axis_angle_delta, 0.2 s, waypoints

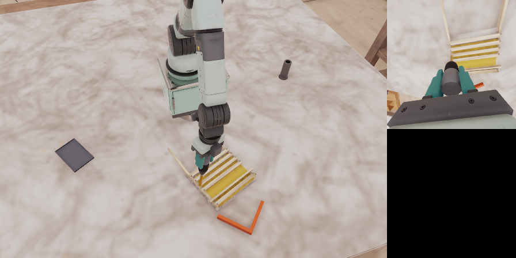R 424 -91 195, 3 -10 -99, -38 92 -10, 36. Camera 901 -280 1010, -59 19 -78, 30 95 0

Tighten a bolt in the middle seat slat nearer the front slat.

position: -0.7 1.7 0.0; rotation: -0.93 -0.36 0.00 6.3; gripper: 0.0
